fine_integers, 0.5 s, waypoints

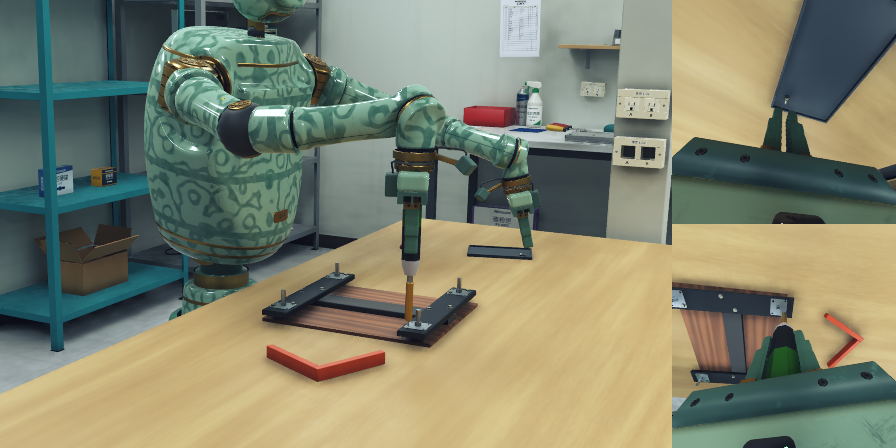R 613 -378 170, -1 0 -100, 34 -94 0, 30. L 621 325 38, 22 8 -97, -36 93 0, 8. Base. Camera 1163 -1779 502, -43 88 -20, 90 44 2
61285,-37847,16951,-30926,-5466,101,2955,62140,32463,3841,-5357,28566,604,750,0,0,0

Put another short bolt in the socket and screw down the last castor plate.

61105,-37936,16951,-30942,-5366,-50,48,62052,32533,3754,-5357,28564,600,875,-10,-31,1
